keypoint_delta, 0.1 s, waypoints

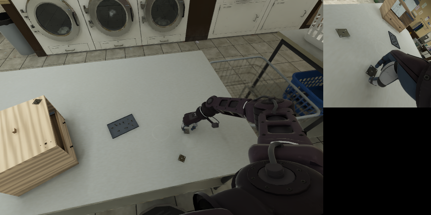R 136 688 405, 0 100 0, -100 0 -5, 18, tips 12 18 104, 13 61 106, 5 36 62, -8 34 55, -18 33 50. Base. Head -26 51. Camera 712, 0 78 62, 100 0 0

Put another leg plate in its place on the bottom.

R500506500500500500500500500t500500501i500500500m500500500r500500500l500500500 B501500500 E501500
